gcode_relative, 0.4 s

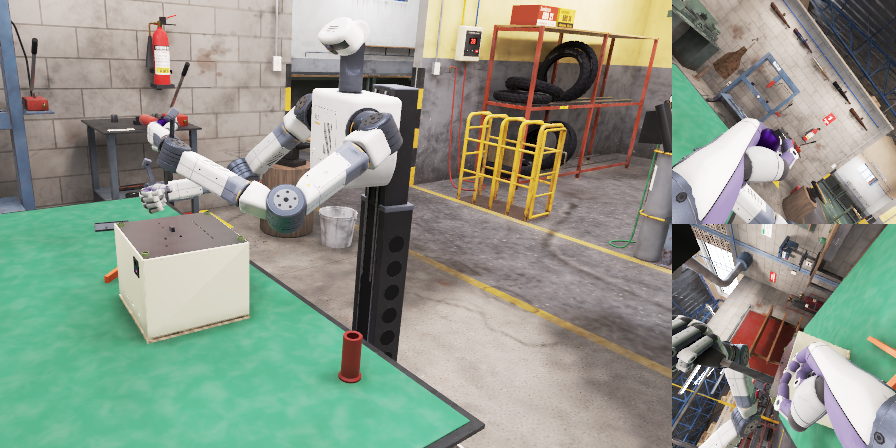R 579 -76 222, -48 82 30, 85 53 -7, 0, tips 18 40 106, 19 52 109, 7 43 68, -10 41 61, -21 40 55. L 542 -132 400, -64 -76 9, -77 63 -11, 0, tips 36 -63 103, 20 -37 69, 6 -36 69, -9 -32 65, -22 -30 62. Base. Camera 834 1456 655, -44 -84 -32, -89 45 5

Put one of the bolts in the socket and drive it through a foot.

T1 M100 (thumb) -0.7 -0.2 1.2
